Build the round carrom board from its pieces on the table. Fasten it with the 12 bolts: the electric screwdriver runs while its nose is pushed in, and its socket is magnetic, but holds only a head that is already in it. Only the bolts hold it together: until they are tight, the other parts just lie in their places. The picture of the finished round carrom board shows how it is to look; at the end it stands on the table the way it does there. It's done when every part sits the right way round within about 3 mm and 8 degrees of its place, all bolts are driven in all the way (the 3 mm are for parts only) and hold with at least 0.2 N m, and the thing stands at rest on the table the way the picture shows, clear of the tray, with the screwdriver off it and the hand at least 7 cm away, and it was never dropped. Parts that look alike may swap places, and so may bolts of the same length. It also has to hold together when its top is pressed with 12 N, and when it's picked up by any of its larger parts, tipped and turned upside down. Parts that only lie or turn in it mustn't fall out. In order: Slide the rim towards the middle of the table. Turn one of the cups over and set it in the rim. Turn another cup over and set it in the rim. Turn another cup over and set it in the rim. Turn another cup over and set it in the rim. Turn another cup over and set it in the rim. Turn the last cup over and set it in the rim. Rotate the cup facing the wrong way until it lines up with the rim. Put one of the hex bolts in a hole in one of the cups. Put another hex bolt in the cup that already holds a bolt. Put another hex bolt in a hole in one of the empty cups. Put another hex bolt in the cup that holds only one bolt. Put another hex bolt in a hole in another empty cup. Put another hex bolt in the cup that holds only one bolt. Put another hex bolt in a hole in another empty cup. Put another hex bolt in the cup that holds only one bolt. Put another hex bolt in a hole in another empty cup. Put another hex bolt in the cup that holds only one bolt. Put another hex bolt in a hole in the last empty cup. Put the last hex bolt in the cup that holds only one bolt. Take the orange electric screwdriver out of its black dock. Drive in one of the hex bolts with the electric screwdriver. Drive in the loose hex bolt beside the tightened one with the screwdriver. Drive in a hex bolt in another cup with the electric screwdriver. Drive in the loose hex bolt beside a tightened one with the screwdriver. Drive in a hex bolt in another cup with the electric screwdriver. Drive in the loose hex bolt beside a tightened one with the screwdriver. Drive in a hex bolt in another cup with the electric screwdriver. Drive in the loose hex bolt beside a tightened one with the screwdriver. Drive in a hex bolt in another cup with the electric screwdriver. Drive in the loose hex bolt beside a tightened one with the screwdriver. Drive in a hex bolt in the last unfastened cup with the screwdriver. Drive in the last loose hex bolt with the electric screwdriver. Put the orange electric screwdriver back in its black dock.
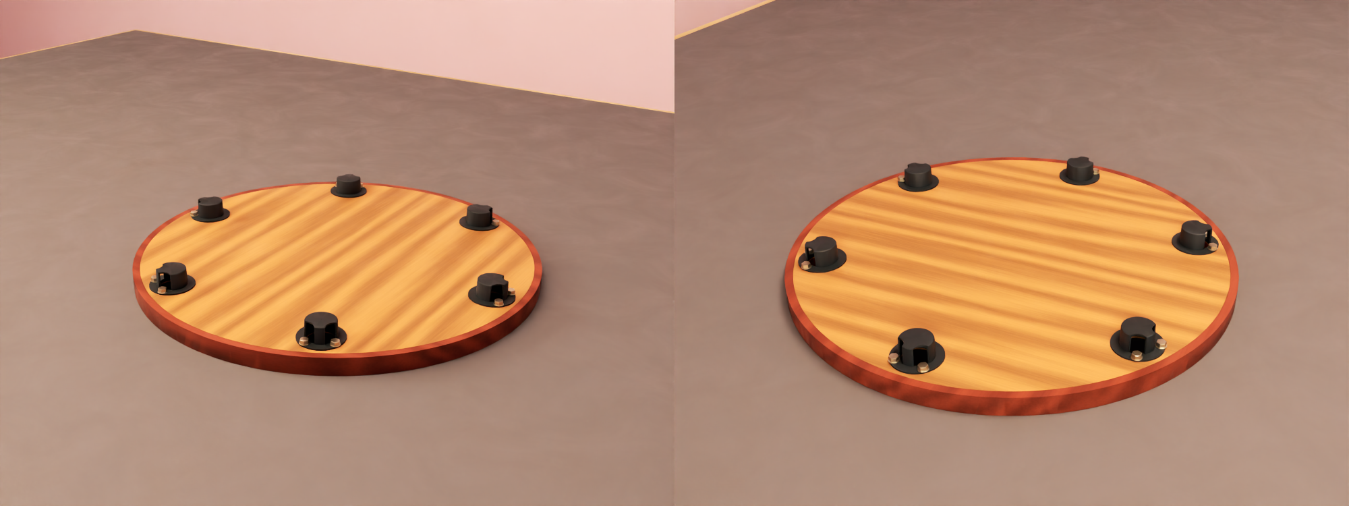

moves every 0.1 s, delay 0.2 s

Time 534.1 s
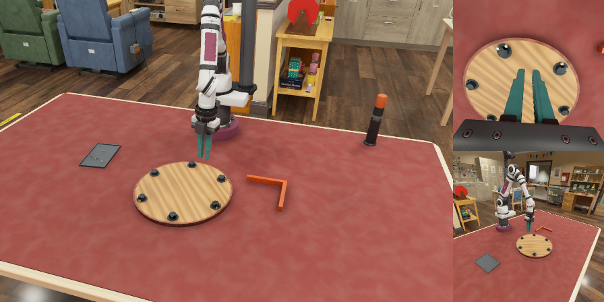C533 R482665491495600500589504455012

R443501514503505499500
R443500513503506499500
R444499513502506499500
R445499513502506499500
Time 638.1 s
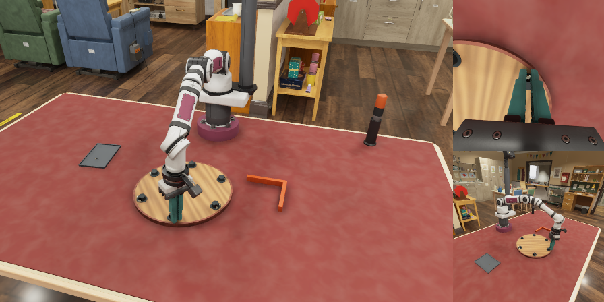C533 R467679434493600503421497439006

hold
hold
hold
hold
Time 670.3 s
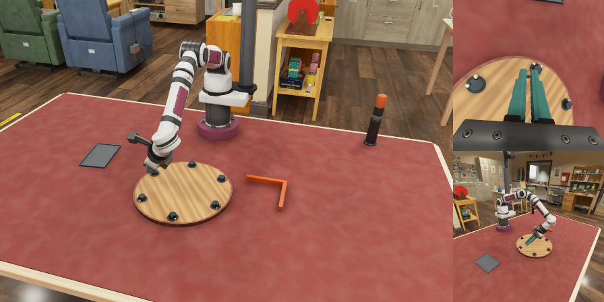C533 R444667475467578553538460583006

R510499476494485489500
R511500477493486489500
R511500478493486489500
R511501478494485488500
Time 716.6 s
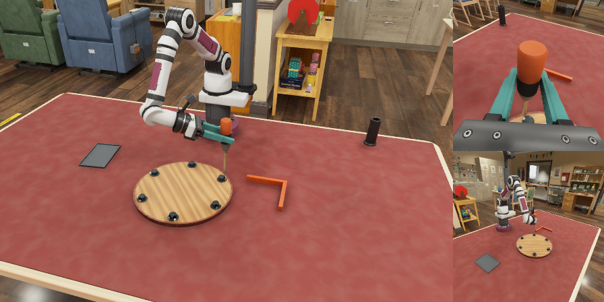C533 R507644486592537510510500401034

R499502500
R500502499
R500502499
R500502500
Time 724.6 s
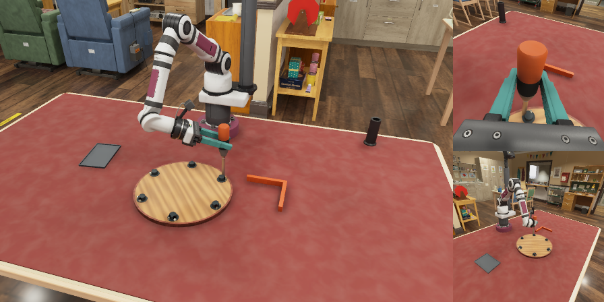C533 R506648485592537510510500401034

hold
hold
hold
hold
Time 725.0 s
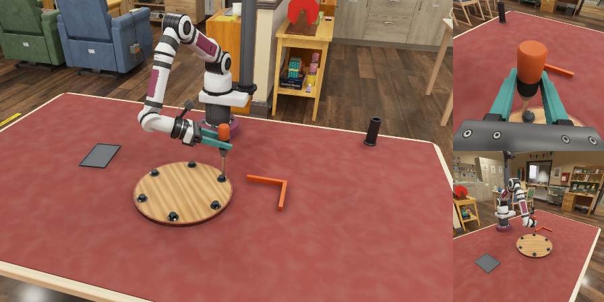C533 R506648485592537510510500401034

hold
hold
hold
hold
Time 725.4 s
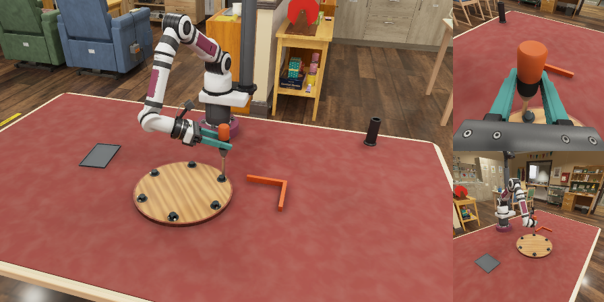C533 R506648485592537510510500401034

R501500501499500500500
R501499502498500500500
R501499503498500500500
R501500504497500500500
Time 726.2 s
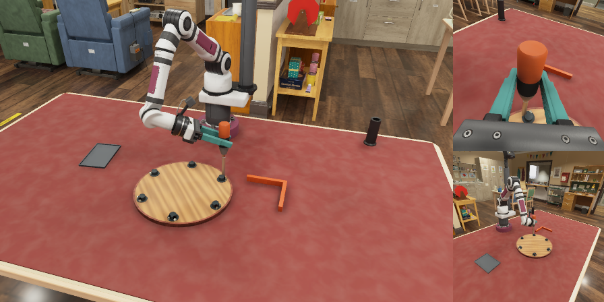C533 R506648488592539506510493401034

R502502512491499501500
R502503512491499502500
R502503512491499502500
R501503512491499501500
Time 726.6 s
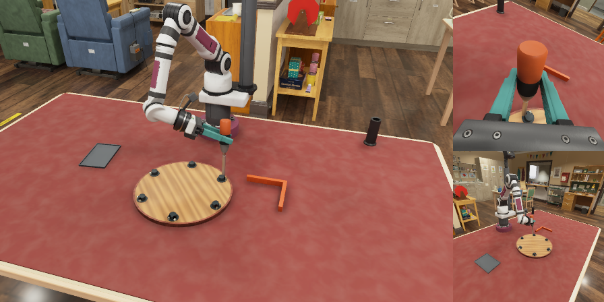C533 R507648492591541500509479403034

R501504511492499501500
R501504511492499502500
R501504509494499501500
R500503507496499501500
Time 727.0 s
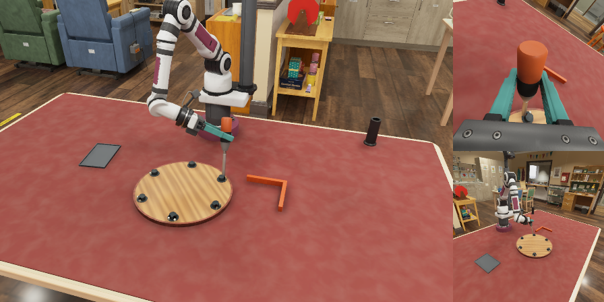C533 R508649496590543494510465407034

R500501504498499501500
R501499502
R501497501
R500496501500500500500
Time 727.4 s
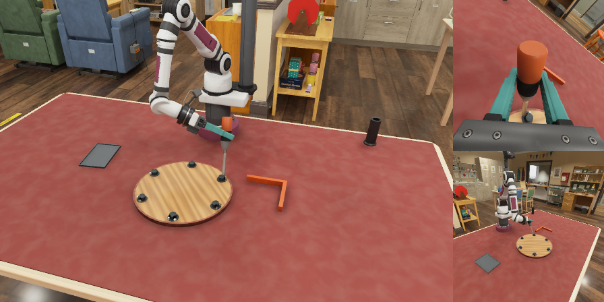C533 R508650498590543492511461409034

R500495501500500499500
R500494501
R500494501
R500493500501500500500
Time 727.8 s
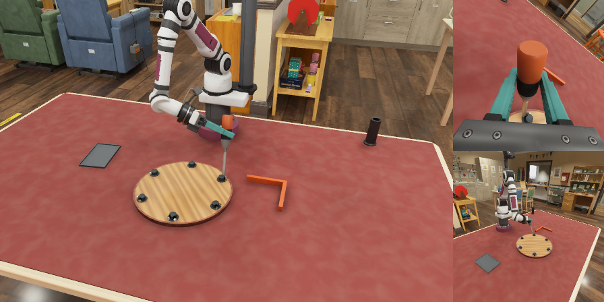C533 R508648499590543493511462408034

R501490496503500500500
R502487491505500499500
R503489484510500498500
R504492477514500497500
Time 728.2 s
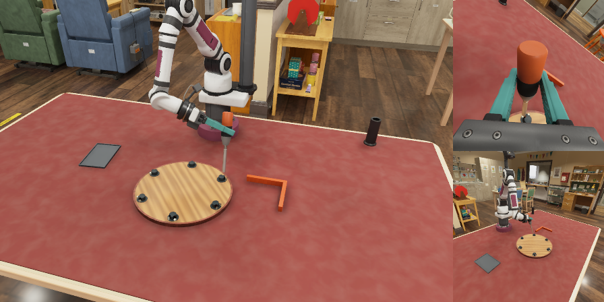C533 R508644497590543495511465407034

R505494472516500497500
R505495471516501498500
R504496474515501498500
R502498479513501498500
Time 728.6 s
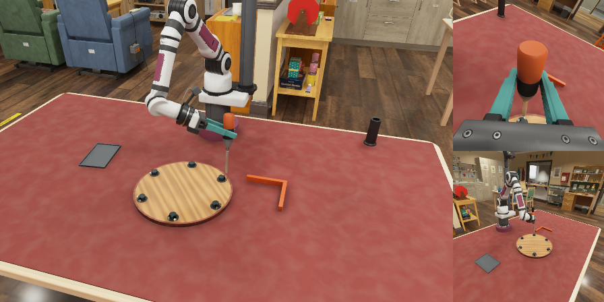C533 R510642487591540505511487402034

R501503487508501498500
R501507494504501499500
R501505498
hold
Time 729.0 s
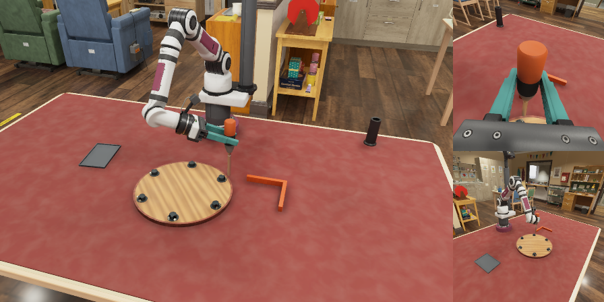C533 R511643481592537510511499401034

hold
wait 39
R498500500
R497501500
R496501501
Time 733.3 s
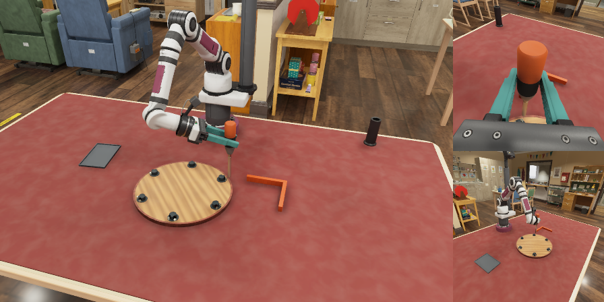C533 R510643481592537510510500401034

R495501501
R496501501
R498502501
R499502500
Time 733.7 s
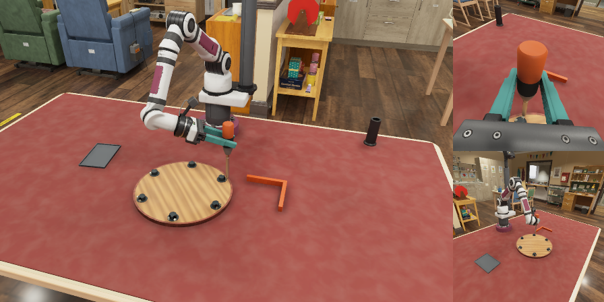C533 R509644481592537509510500401034

R500502500
R499502500
hold
R499501500
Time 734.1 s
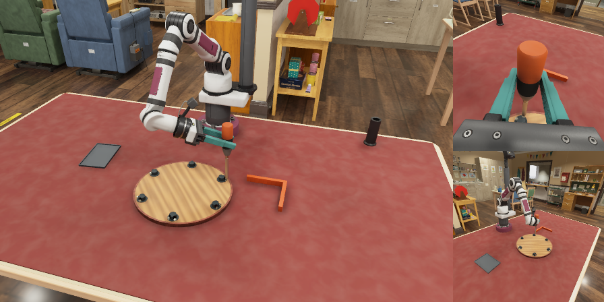C533 R509645481592537510510500401034

R500501500
R500502500
hold
hold
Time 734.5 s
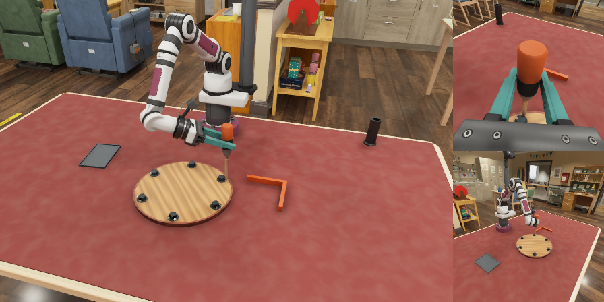C533 R508646481592537509510500401034

hold
hold
R499501500
hold
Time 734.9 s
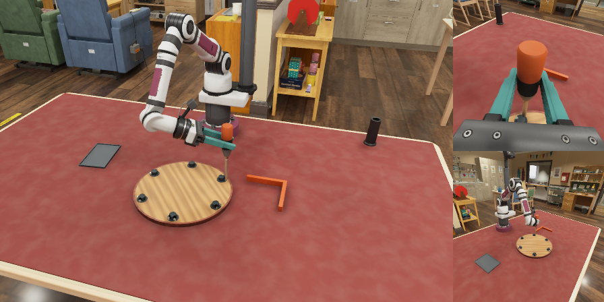C533 R508646481592537509510500401035

R499501500
R499501500
R499501499
R499501499
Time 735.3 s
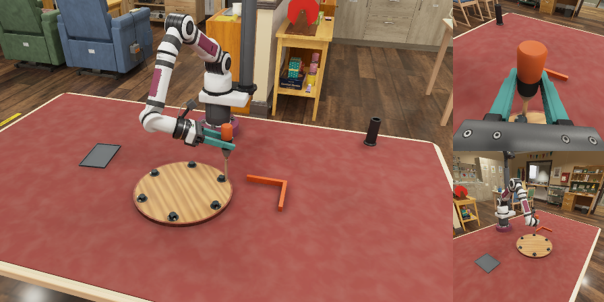C533 R508646481593537509510500401035

hold
R499501500
R500502500
R500503500
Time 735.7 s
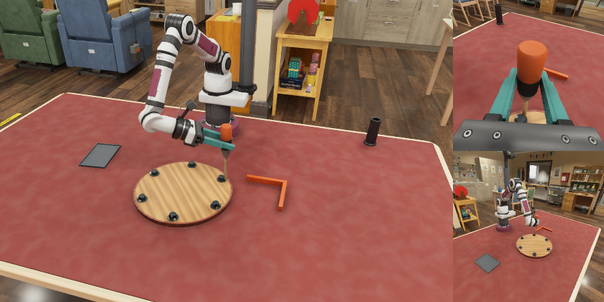C533 R508646481592537510510500401035

R500503500
R500504499
R500504499
hold
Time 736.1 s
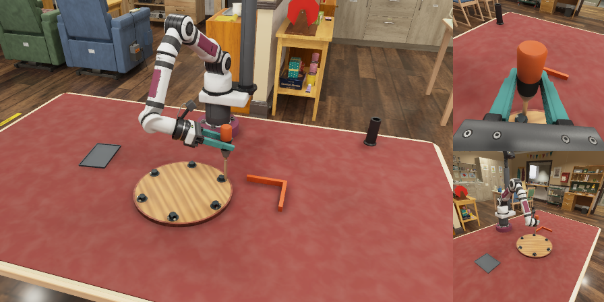C533 R508647481593537510510501401034

R500503500
hold
hold
hold
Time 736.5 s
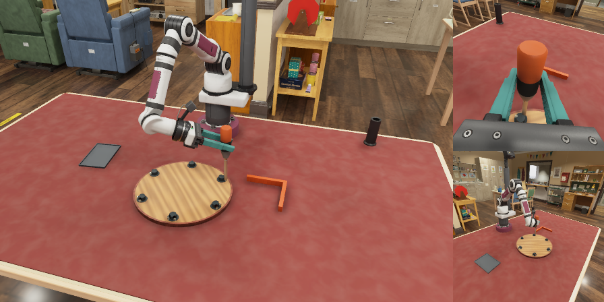C533 R508647481593537510510500401034

hold
hold
hold
hold
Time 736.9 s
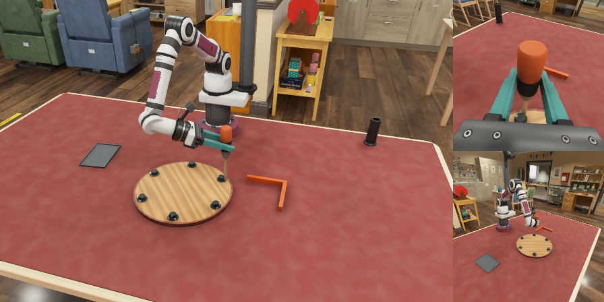C533 R508647481593537510510500401034

hold
hold
hold
R500502501
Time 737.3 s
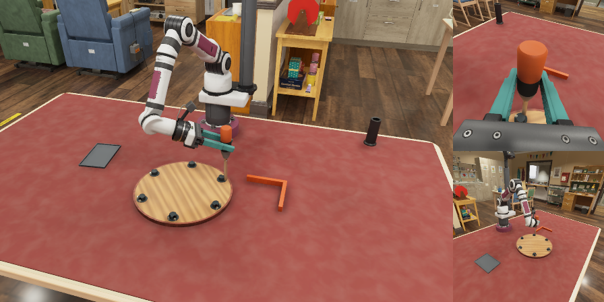C533 R508647481593537510510500401034

hold
hold
R500502500
hold
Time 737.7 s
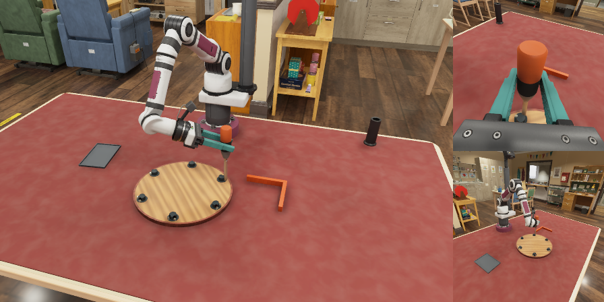C533 R508647481593537509510500401034

hold
hold
hold
hold
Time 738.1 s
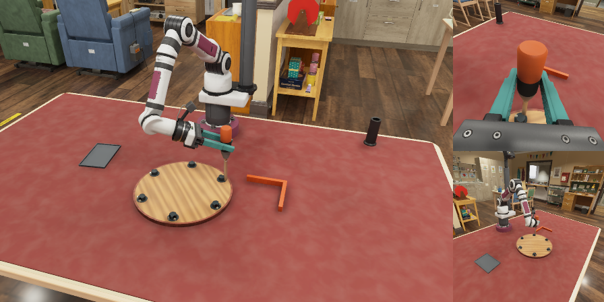C533 R508647481593537510510500401034

hold
hold
hold
hold
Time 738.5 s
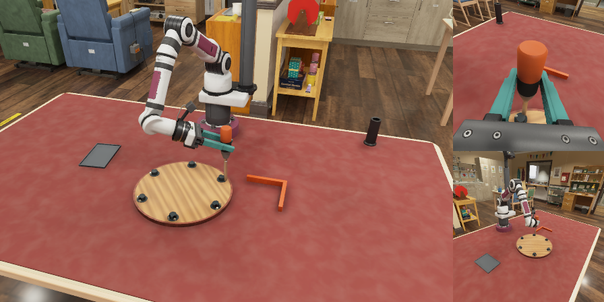C533 R508647481593537510510500401034

R500503500
hold
hold
hold
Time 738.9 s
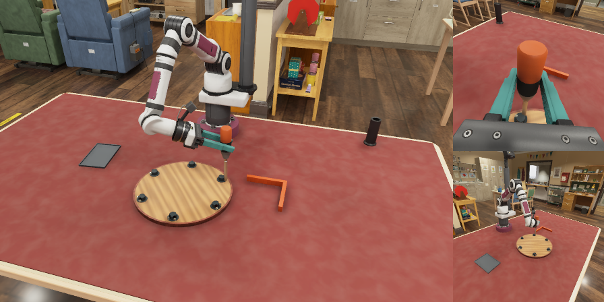C533 R508648481593537510510500401034

R499502500
hold
hold
R500502500
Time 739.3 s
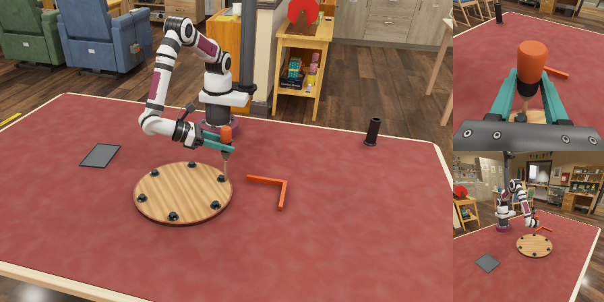C533 R507648481593536510510500401034

hold
hold
R500502499
hold
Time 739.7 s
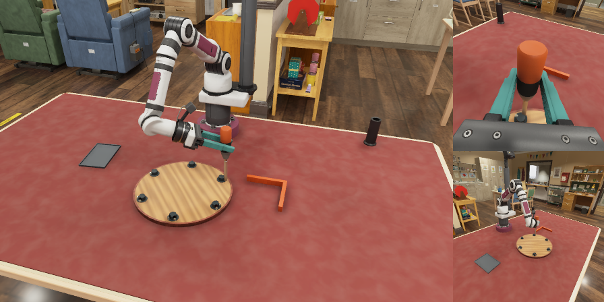C533 R508648481593536510511500401034

hold
hold
R500503500
hold
hold
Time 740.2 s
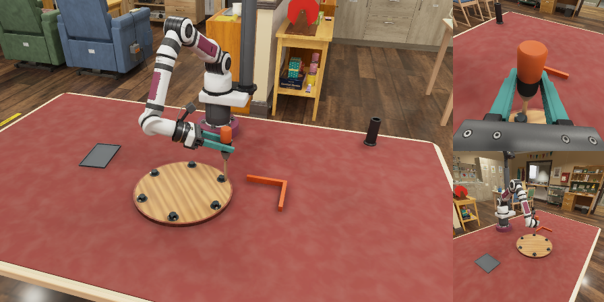C533 R508648481593537510510500401034

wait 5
R500503500
hold
hold
hold
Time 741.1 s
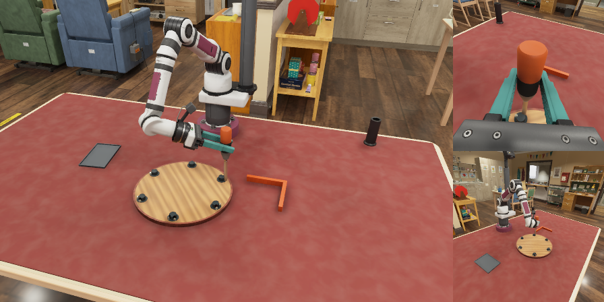C533 R508648481593537510510500401034

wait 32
R500500500
R501499499500500501500
R502499498501500501500
R502500497501500501500
R503501495503501502500
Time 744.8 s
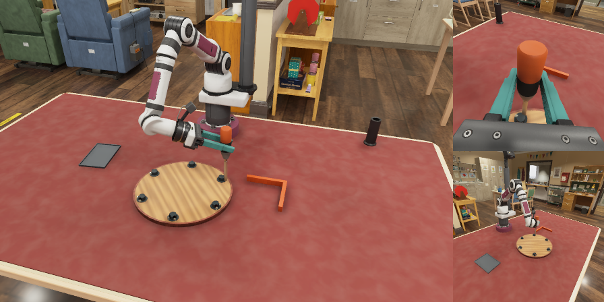C533 R508648480592537510510501401034

R504502492504501503500
R505502490506500504500
R505503488507500504500
R505503488507501504500
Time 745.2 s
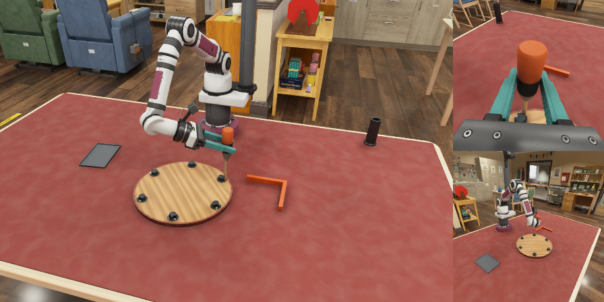C533 R509648478591540513510508401034

R505503488506501504500
R505504489506501504500
R505504489506501504500
R505505489506501504500
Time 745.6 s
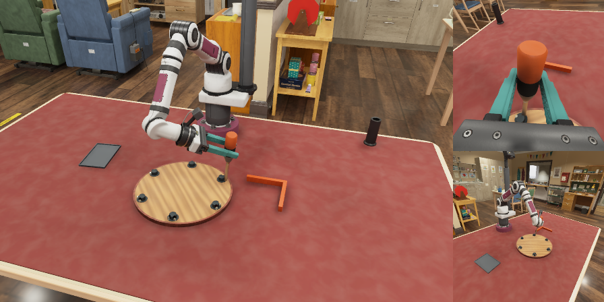C533 R511648474588543519510523403034

R505505490506500504500
R504504491505500504500
R504503493503501503500
R502501496501501502500
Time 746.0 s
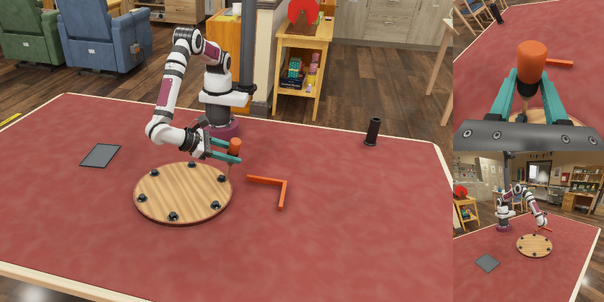C533 R513650470586545524508535407034

R501499498
R500498498
R499496499
R500495500
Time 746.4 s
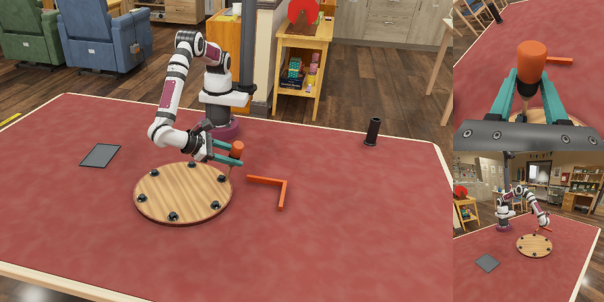C533 R513650469585547525506537407034

R500494500500500499500
R500494500
R500495500
R498492502499500500500
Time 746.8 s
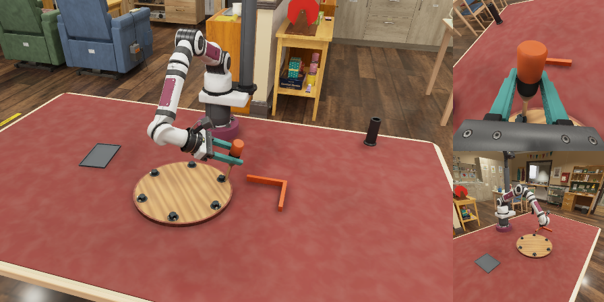C533 R513649468585546524507537407034

R495487505498500499500
R488485512496501498500
R482485519494502497500
R475488528492503496500
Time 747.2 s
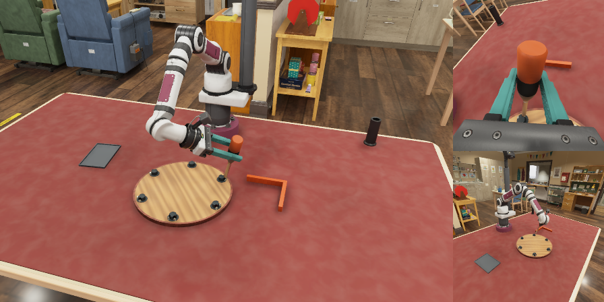C533 R512645469585547523506535407034

R470492534490503496500
R467495537489503495500
R465497539489503495500
R466497539489503495500
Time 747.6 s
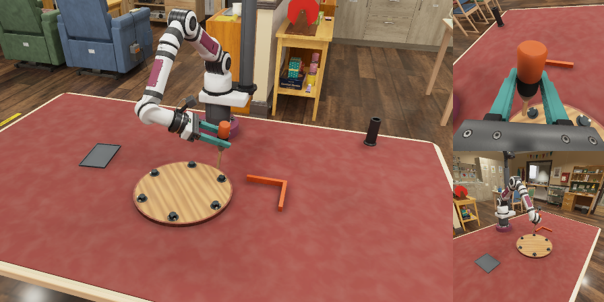C533 R501640482589544511502521402034

R469498538490503496500
R475502531492502496500
R481507523494501497500
R488510514496500498500
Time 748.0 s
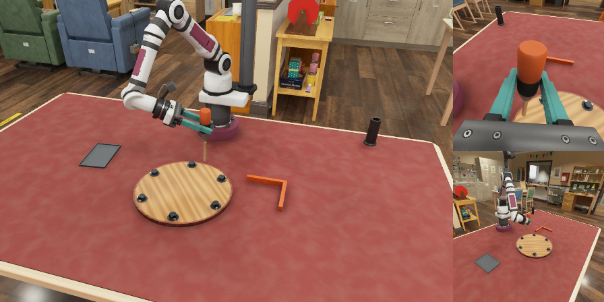C533 R489639498592539499496505400034

R494510508
R498506503
R499502501
hold
